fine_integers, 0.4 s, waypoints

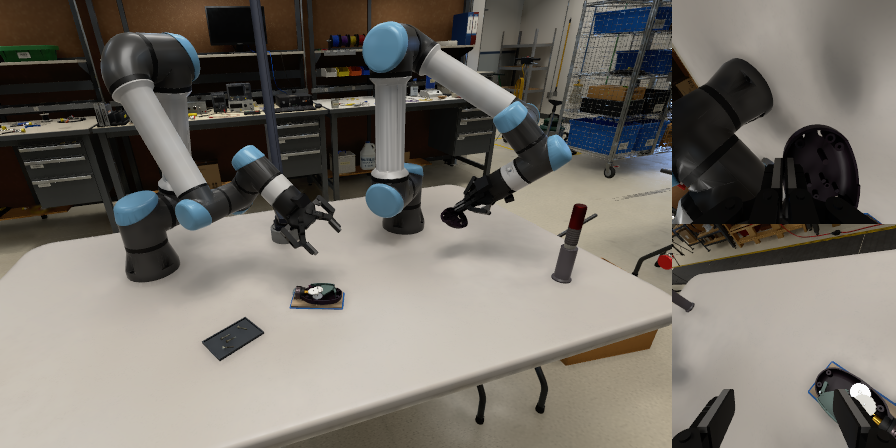R 356 48 161, 49 56 -67, 36 -83 -42, 78. L 301 485 160, -60 -45 -67, 79 -18 -58, 2. Camera 1144 -149 581, -87 25 -43, 30 95 -4
35597,4837,16087,-24465,-2910,-8160,7803,30070,48522,16012,-19918,-19349,12295,189

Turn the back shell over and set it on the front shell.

34567,6576,17500,-21613,1426,-8674,7803,34428,37498,17138,-17004,-17600,16109,0
